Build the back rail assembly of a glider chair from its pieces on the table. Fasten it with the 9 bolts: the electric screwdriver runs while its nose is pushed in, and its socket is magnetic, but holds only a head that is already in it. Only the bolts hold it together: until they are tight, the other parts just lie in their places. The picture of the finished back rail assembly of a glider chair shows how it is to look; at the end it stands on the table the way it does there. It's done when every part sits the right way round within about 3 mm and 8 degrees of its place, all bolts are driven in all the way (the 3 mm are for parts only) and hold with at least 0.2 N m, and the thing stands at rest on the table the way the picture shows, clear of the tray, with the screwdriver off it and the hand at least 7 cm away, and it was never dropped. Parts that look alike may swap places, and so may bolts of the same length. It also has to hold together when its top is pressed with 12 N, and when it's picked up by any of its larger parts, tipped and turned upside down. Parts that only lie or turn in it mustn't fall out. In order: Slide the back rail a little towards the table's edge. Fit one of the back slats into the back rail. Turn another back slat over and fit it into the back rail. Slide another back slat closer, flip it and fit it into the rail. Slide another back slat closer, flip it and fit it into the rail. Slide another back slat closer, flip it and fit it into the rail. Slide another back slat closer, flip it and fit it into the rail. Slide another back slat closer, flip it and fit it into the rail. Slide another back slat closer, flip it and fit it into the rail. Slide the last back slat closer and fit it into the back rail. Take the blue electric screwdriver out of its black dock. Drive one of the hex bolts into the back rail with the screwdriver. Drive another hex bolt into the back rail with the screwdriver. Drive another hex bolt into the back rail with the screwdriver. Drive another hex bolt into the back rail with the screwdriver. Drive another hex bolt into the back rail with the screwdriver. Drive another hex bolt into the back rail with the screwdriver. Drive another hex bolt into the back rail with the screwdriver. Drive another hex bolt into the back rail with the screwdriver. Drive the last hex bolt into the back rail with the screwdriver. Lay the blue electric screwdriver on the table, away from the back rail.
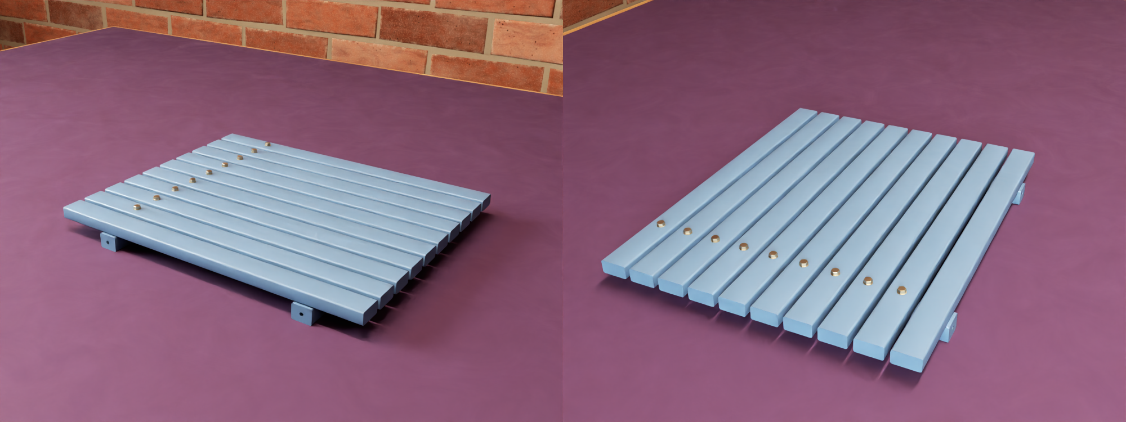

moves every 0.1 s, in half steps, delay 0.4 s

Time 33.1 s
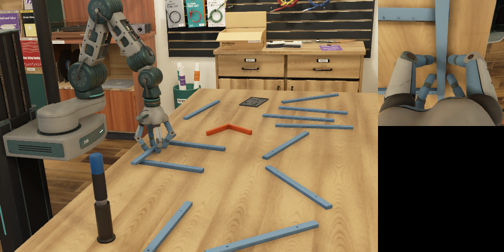C519 R459648647499600500465500594052t500465657i536500657m500536657r465500657e423523663

hold
R500498500
hold
hold
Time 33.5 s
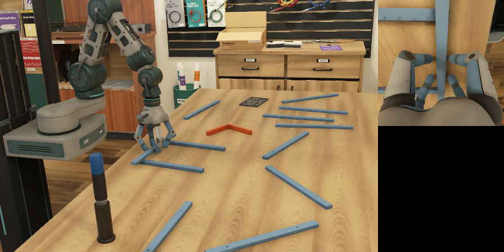C519 R459648647499600500465500594058t500462657i538500658m500539658r462500657e423523663

R500496500
R500486500
R500474500
R500468498500500498500
R500470498
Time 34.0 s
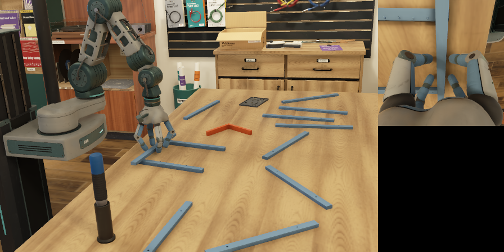C519 R459648647499600500465500594058t500461657i538500658m500539658r462500657e423522663

R498474500
R500480500
R500486500
R500490500
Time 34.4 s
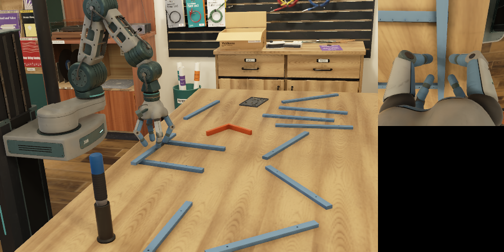C519 R459642647500600500465500594058t500461657i538500658m500539658r462500657e419521665

R500492500
R500494500
hold
hold
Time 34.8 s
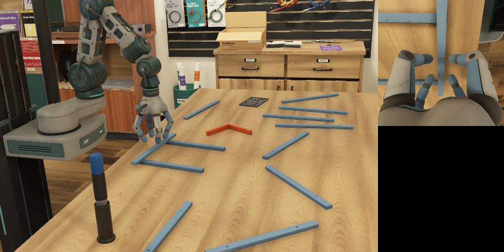C519 R459638647500600500465500594058t500461657i538500658m500539658r462500657e415519666

hold
hold
hold
hold
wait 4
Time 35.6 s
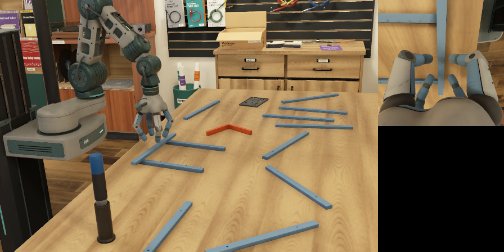C519 R459638647500600500465500594058t500461657i538500658m500539658r462500657e414519667

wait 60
R500498500e491508505
Re485516508
Re481522510
Re478526511
Re474532511
Re474534511
Re476536511
Re481532510
